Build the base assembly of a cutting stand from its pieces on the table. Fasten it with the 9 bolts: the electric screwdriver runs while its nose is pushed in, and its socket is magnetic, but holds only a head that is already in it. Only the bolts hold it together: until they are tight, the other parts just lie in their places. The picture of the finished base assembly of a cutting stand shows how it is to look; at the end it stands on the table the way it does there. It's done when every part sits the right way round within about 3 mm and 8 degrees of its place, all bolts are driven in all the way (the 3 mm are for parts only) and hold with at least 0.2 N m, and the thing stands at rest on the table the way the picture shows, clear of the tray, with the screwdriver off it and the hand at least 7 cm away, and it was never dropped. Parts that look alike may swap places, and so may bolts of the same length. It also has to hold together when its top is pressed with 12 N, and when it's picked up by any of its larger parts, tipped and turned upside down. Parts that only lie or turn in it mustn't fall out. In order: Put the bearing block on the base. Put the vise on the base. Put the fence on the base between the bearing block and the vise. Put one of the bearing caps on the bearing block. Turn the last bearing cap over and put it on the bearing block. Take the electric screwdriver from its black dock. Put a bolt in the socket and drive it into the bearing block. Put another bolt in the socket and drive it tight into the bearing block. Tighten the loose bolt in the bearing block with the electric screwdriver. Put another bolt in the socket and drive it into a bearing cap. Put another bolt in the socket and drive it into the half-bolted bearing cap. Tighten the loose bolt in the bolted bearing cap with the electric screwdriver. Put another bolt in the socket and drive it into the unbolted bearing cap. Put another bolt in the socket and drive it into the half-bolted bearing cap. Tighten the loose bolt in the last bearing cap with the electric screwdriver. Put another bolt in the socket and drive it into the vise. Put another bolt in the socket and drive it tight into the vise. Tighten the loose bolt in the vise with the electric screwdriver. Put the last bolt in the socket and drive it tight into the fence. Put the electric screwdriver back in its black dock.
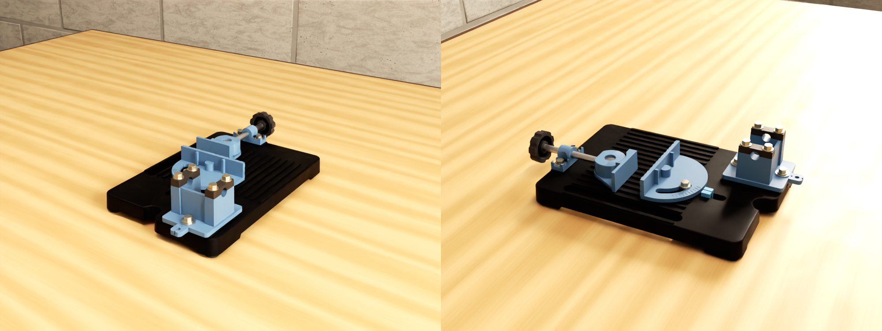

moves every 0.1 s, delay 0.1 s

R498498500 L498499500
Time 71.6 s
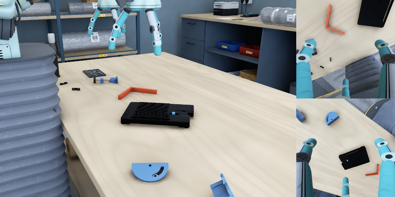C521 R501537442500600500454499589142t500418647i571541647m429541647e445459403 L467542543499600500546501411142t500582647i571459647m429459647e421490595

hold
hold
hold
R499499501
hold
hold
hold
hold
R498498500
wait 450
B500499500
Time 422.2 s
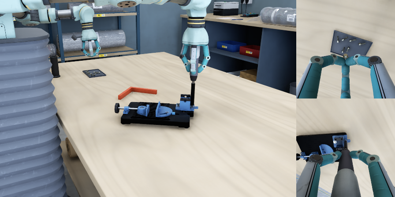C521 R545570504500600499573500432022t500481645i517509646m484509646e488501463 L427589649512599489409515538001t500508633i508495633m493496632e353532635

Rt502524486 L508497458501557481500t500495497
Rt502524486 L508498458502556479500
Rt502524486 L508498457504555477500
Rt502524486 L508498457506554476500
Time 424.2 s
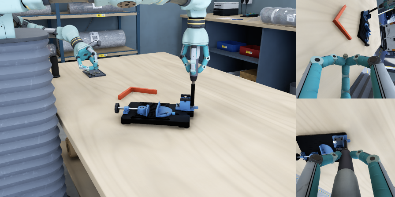C521 R545570504500600500573500432022t500481645i517509646m484509646e488501463 L443587577557558442547419465001t500508633i508495633m493496632e341548629

Rt502524486
Rt502524486
Rt502524486
Rt502524486 L500499500501500500500
Rt502524486
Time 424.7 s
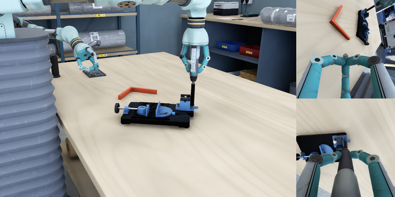C521 R545570504500600499573500432022t500481645i517509646m484509646e488501463 L443587576558557442543418463001t500508633i508495633m493496632e341549628

Rt502524486
Rt502524487m524484484
Rt502524487
R498504498t502524487
R498509498t502524487
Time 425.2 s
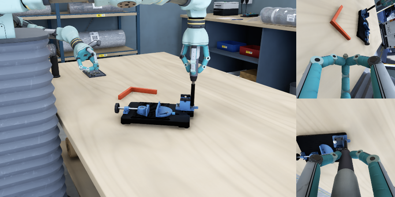C521 R545570504500600499573500432022t500481646i517509646m484509646e488501463 L443587577558557442543418462001t500508633i508495633m493496632e341548628

R498516498t502524487
R498523498t502524486
R498528498i469482477m531483477
R498529498
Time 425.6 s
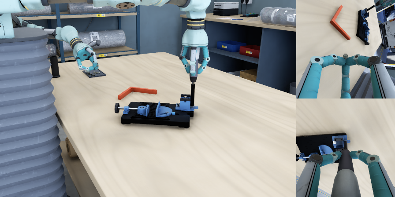C521 R545571504501600500573499432022t500481645i517509646m484509646e488502463 L443587577558557442543418462001t500508633i508495633m493496632e341548628

R499529498t500524487 L503500499
R500529498i470482478
hold
R500529497 Lt500496498
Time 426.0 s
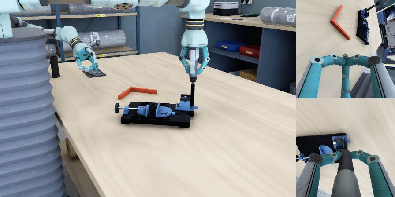C521 R545571504501600500573499431022t500481645i516510645m484509645e488503465 L443587577558557442543418462001t500508633i508495633m493496632e342549628

R499529497
R499529497
Lm504502497
hold
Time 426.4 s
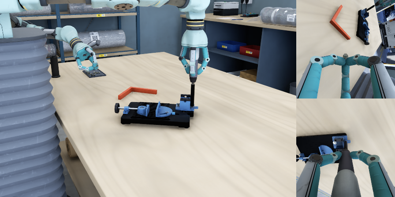C521 R545572504501600500573499432022t500481645i516510645m484509645e488504465 L443587577558557442543418462001t500508633i508495633m493496632e342549628

hold
Lm503502498
hold
hold
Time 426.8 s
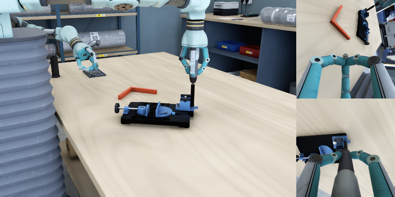C521 R545572504501600500573499432022t500481645i516510645m484509645e488504465 L443587577558557442543418462001t500508633i508495633m493496632e342549628

hold
Rm530482478
hold
hold
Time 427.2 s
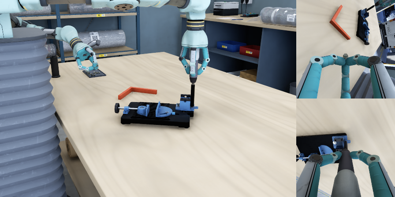C521 R545572504501600500573499432022t500481645i516510645m484509645e488504465 L443587577558557442543418462001t500508633i508495633m493496632e342549628

hold
hold
hold
hold
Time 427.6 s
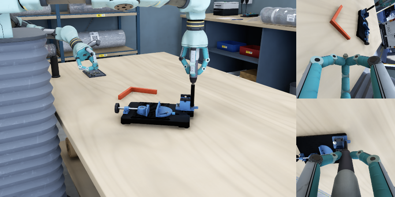C521 R545572504501600500573499432022t500481645i516510645m484509645e488504465 L443587577558557442543418462001t500508633i508495633m493496632e342549628

hold
hold
hold
hold
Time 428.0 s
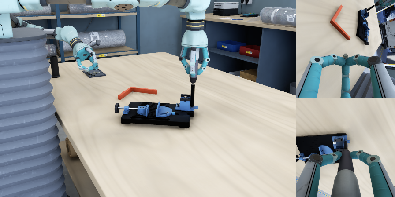C521 R545572504501600500573499432022t500481645i516510645m484509645e488504465 L443587577558557442543418462001t500508633i508495633m493496632e342549628

hold
hold
hold
hold
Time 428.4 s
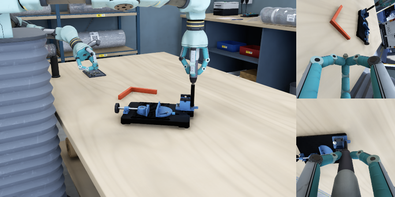C521 R545572504501600500573499432022t500481645i516510645m484509645e488504465 L443587577558557442543418462001t500508633i508495633m493496632e342549628

hold
hold
R499526498
R499523498
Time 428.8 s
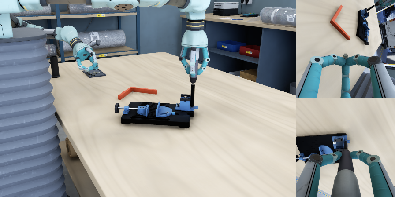C521 R545572504501600500573499432022t500481645i516510645m484509645e488504465 L443587577558557442543418462001t500508633i508495633m493496632e342549628

R499518498
R499511498
R499504498
R499498499
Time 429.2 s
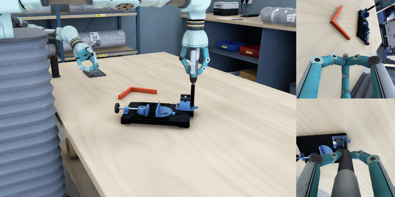C521 R545572504500600500573500432022t500481645i516510645m484509645e488503465 L443587577558557442543418462001t500508633i508495633m493496632e341549628

R498492499
R498487499
R498483499
R498477499
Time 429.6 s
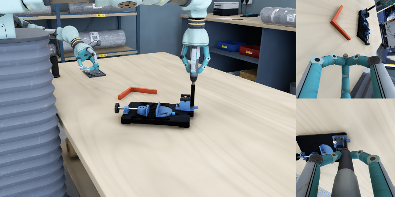C521 R545570504500600499573500432022t500481645i517510646m484509646e488501464 L444587577558558442543418462001t500508633i508495633m493496632e341548628

R497473499
R496473499
R491478500
R483486501
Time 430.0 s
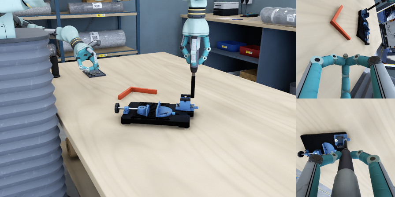C521 R545560505500600500573500432022t500481645i516510646m484509646e488495462 L443587577558557442543418462001t500508633i508495633m493496632e341548628

R472493502
R466496504
R470503503
R480509502
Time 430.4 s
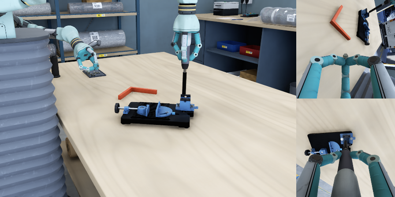C521 R536559506500600499573499432022t500481645i516510646m484509646e488492455 L443587577558557442543418462001t500508633i508495633m493496632e341548628

R490513500
R495513499
R498510499
R498506499
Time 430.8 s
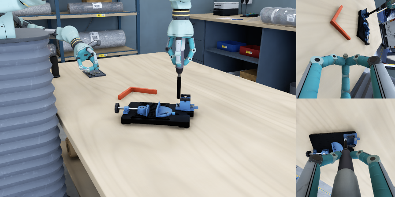C521 R532564506500600499573499432022t500481645i516510646m484509646e488493452 L444587577558557442543418462001t500508633i508495633m493496632e341548628

R499503499
R499502499
R499502499
R499501499
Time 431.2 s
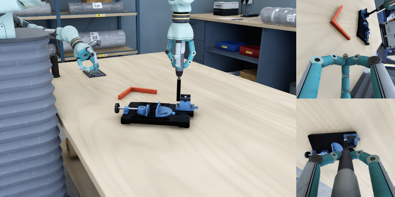C521 R532566506500600499573500432022t500481645i516510646m484509646e489495452 L443587577558557442543418462001t500508633i508495633m493496632e341548628

hold
hold
hold
hold
hold
hold
hold
Rm530483478
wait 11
R498500499
R498502499
R498504499
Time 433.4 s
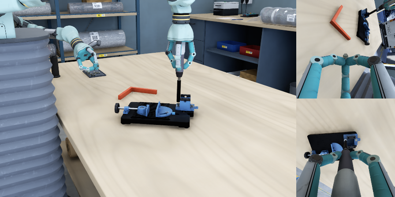C521 R532567506500600499573500432022t500481645i516510646m484509646e489495452 L443587577558557442543418462001t500508633i508495633m493496632e341548628

R498504499
R499504499
R499504499
R499506499
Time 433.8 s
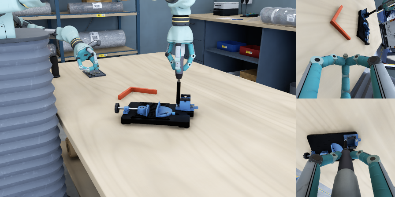C521 R532568506500600499573500432022t500481645i516510646m484509646e489496452 L443587577558557442543418462001t500508633i508495633m493496632e341548628

R499506499
R499506499
hold
R499505498i469481477
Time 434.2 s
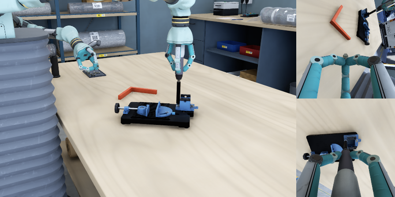C521 R532569506500600500573500432022t500481645i517510646m484509646e489497452 L443587577558557442543418462001t500508633i508495633m493496632e341548628

hold
hold
hold
hold
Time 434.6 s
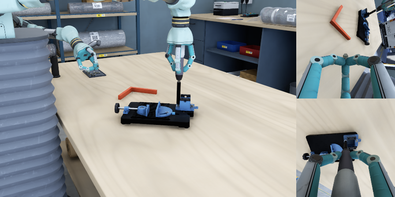C521 R532570506500600499573499432022t500481645i516510646m484509646e489497452 L443587577558557442543418462001t500508633i508495633m493496632e341548628

R498504498
hold
hold
hold
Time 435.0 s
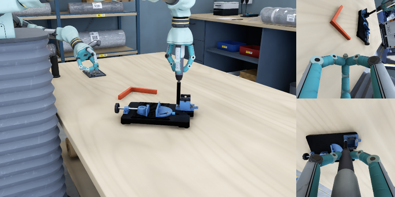C521 R532570506500600499573499432022t500481645i516510646m484509646e489497452 L443587577558557442543418462001t500508633i508495633m493496632e341548628

hold
hold
R499502498
R499499498
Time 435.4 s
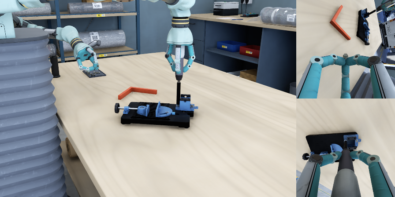C521 R532570506500600499573499432022t500481645i516510646m484509646e489497452 L443587577558557442543418462001t500508633i508495633m493496632e341548628

R499494499
R499487499
R499482499
R499482499
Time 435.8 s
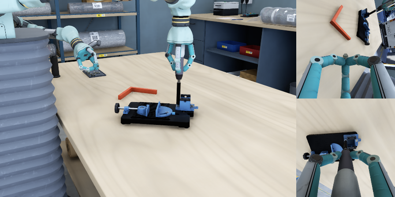C521 R532568506500600499573500432022t500481645i516510646m484509646e489495452 L444587577558558442543418462001t500508633i508495633m493496632e341548628

hold
R498496499
R498500499
R499502499
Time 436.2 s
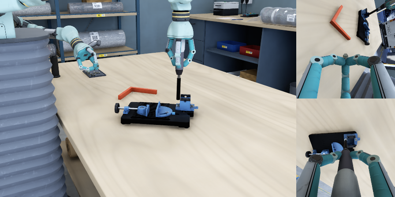C521 R532565506500600499573500432022t500481645i516510646m484509646e488494452 L443587577558557442543418462001t500508633i508495633m493496632e341548628

R499503499
R499502499
hold
R498499499
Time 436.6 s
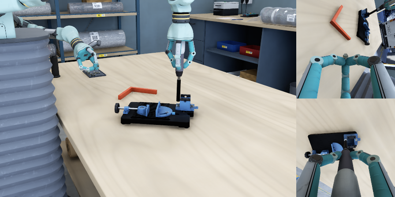C521 R532566506500600499573500432022t500481645i516510646m484509646e489495452 L444587577558558442543418462001t500508633i508495633m493496632e341548628

hold
hold
R499498499
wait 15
R499500499
R499502499
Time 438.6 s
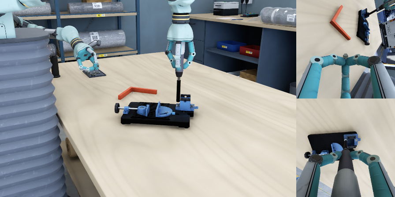C521 R532567506500600499573500432022t500481645i516510646m484509646e489495452 L443587577558558442543418462001t500508633i508495633m493496632e341548628

R499504499
R499504499
R499504499m530484478
R499504499
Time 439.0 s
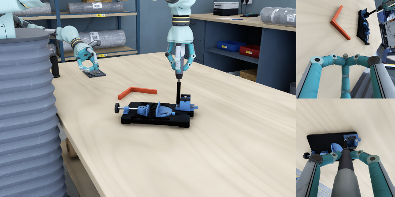C521 R532569506500600499573500432022t500481645i516510646m484509646e489496452 L443587577558558442543418462001t500508633i508495633m493496632e341548628

R498503499
R498504499
R499504499
R499501499
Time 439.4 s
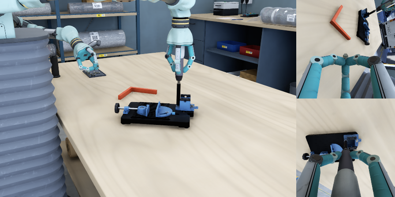C521 R532570506500600499573499432022t500481645i516510646m484509646e489497452 L443587577558557442543418462001t500508633i508495633m493496632e341548628

Ri470480477
hold
hold
hold
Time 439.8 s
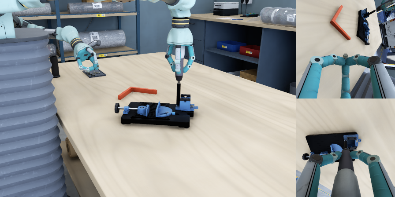C521 R532570506500600499573499432022t500481645i517510646m484509646e489497452 L443587577558557442543418462001t500508633i508495633m493496632e341548628

hold
hold
hold
R499504499
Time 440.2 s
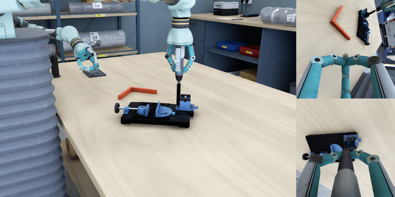C521 R532570506500600499573499432022t500481645i517510646m484509646e489497452 L443587577558557442543418462001t500508633i508495633m493496632e341548628

R499509499
R499516499
R499522498
R498525498i470482478m530482478
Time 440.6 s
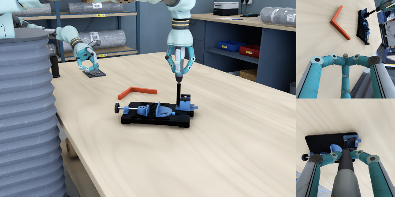C521 R532571506500600500573499432022t500481645i516510646m484509646e489498452 L443587577558557442543418462001t500508633i508495633m493496632e341548628

R499525498
hold
R500525497
hold
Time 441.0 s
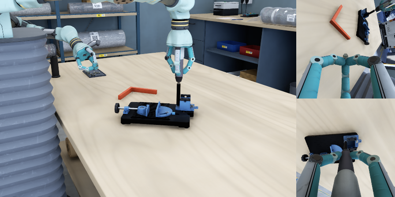C521 R532572507501600500573499432022t500481645i516511645m484509645e489499454 L443587577558557442543418462001t500508633i508495633m493496632e341549628

R499525497
R499526497
hold
hold
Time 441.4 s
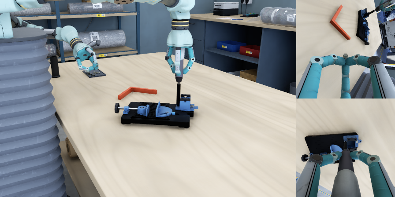C521 R532572507501600499573499432022t500481645i516511645m484509645e489499454 L443587577558557442543418462001t500508633i508495633m493496632e342549628

hold
Rm530482478
hold
hold
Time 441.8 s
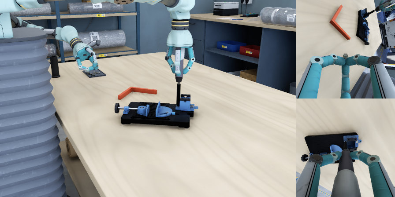C521 R532572507501600499573499432022t500481645i516511645m484509645e489499454 L443587577558557442543418462001t500508633i508495633m493496632e341549628

hold
hold
hold
hold
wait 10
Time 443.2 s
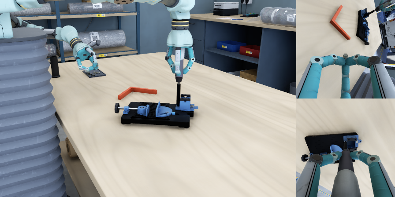C521 R532572507501600499573499432022t500481645i516511645m484509645e489499454 L443587577558557442543418462001t500508633i508495633m493496632e341549628

hold
hold
hold
hold
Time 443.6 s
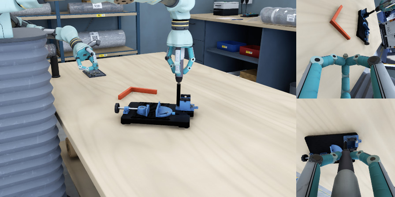C521 R532572507501600499573499432022t500481645i516511645m484509645e489499454 L443587577558557442543418462001t500508633i508495633m493496632e341549628

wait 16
Lt500497498
hold
hold
R499524497
R499522497
R499517497
R499511497
R499504497
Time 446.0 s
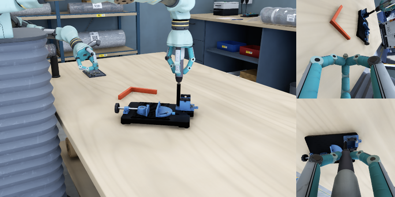C521 R532572507501600499573499432022t500481645i516511645m484509645e489499454 L443587577558557442543418462001t500508633i508495633m493496632e341549628

R499498498
R499492498
R499487498
R498484498
